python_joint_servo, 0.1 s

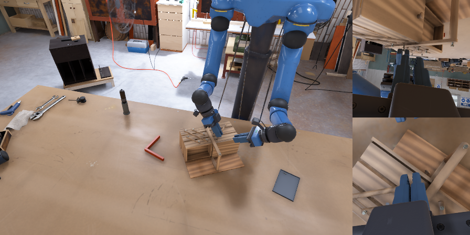R joints -19 40 75 33 -103 -65, 603 91 163, -5 54 -84, 100 8 0, 6. L joints 16 33 82 59 -113 102, 608 185 190, 9 -80 -59, 100 8 5, 10. Torso joints 604. Base. Camera 1336 359 948, -60 -44 -67, -58 81 -1
right.servo_j([-0.334, 0.692, 1.306, 0.575, -1.797, -1.130])
right.gripper.move(0.006)
left.servo_j([0.287, 0.570, 1.432, 1.038, -1.967, 1.775])
left.gripper.move(0.010)
torso.move(0.604)
base.move(0.000, 0.000, 0.000)

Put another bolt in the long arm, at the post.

right.servo_j([-0.334, 0.690, 1.301, 0.575, -1.791, -1.134])
right.gripper.move(0.000)
left.servo_j([0.287, 0.570, 1.431, 1.038, -1.967, 1.774])
